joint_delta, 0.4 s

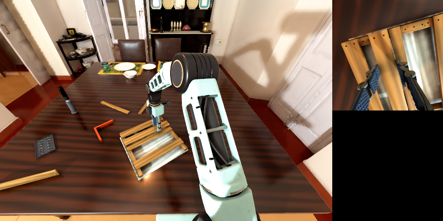R joints -13 45 10 85 -10 51 -95, 565 190 77, 0 0 -100, -85 -52 0, 43. Torso joints 305. Base. Camera 4 134 690, 75 -1 -66, -1 -100 0

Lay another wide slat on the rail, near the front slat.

R501503501501498497496491
